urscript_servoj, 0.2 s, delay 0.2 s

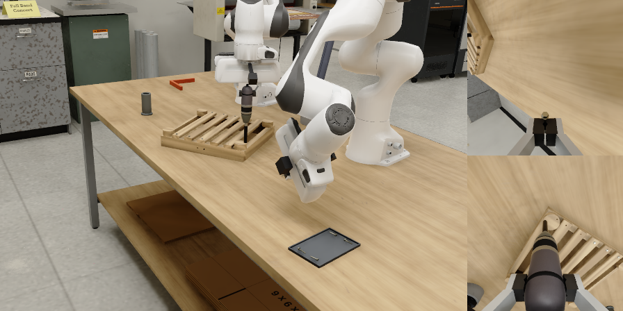R joints 43 26 14 99 -7 55 -6, 438 186 226, 0 1 -100, 92 -40 0, 35. L joints -36 27 5 118 34 67 -58, 529 534 109, -7 -67 -74, 5 74 -67, 2. Camera 1286 1488 658, -49 -79 -38, -86 52 3
servoj([0.7486, 0.4620, 0.2478, 1.7244, -0.1309, 0.9625, -0.1106]) # right
rq_move(145) # right
servoj([-0.6204, 0.4665, 0.0821, 2.0624, 0.5853, 1.1694, -1.0036]) # left
rq_move(250) # left

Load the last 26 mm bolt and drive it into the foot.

servoj([0.7492, 0.4628, 0.2464, 1.7361, -0.1330, 0.9468, -0.1069]) # right
rq_move(255) # right
servoj([-0.5871, 0.4557, 0.0989, 2.1659, 0.8010, 1.3804, -0.4709]) # left
rq_move(255) # left
